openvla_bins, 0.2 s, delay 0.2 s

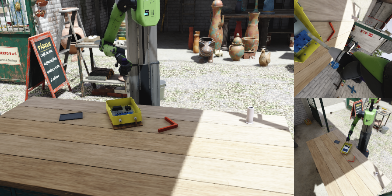R -160 -153 1829, -36 55 -76, 93 28 -23, 0, tips 36 64 102, 20 35 72, 5 34 72, -9 30 67. Base. Camera 1590, -3 -93 -37

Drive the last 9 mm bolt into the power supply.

136 128 129 126 128 128 0 128 128 128 128 128 128 128 128 128 128 128 128 128 128 116
